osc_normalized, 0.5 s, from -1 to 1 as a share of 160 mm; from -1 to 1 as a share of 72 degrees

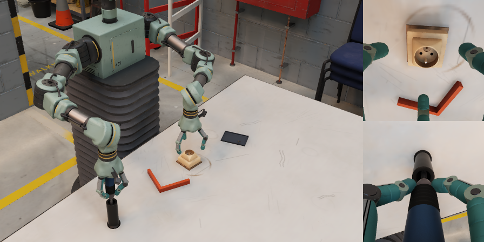R 537 -524 158, 1 -3 -100, -82 -57 1, 24, tips 0 -19 145, 17 10 145, -18 11 145. L 529 -76 92, -1 -1 -100, 90 44 -2, 99, tips 0 58 147, 50 -29 147, -50 -29 147. Base. Camera 1404 -1257 1204, -51 65 -56, 78 62 2

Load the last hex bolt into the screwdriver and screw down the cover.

[-0.001, 0.008, 0.461, 0.000, 0.000, 0.000, 0.86, 0.000, 0.000, 0.000, 0.000, 0.000, 0.000, 0.000, 0.000, 0.000, 0.000, 0.000, 0.000, 0.000, 0.000, 0.000, -0.40, 0.000, 0.000, 0.000, 0.000, 0.000, 0.000, 0.000, 0.000, 0.000, 0.000, 0.000, 0.000]
